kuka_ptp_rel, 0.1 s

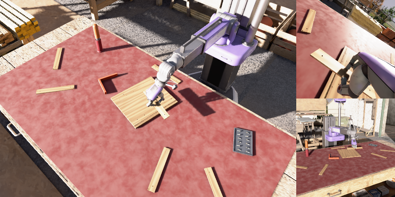R joints -2 95 177 -6 -70 23, 782 31 63, -15 12 -98, 93 -32 -19, 9, tips 17 26 105, 18 68 105, 7 33 71, -8 29 65, -17 31 58. Torso joints 480. Base. Camera 1408 528 1092, -47 -42 -77, -66 75 0

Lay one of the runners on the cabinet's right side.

PTP_REL {A1 1.58, A2 -0.36, A3 11.1, A4 1.44, A5 1.42, A6 -2.84}
GRIP(0.0)
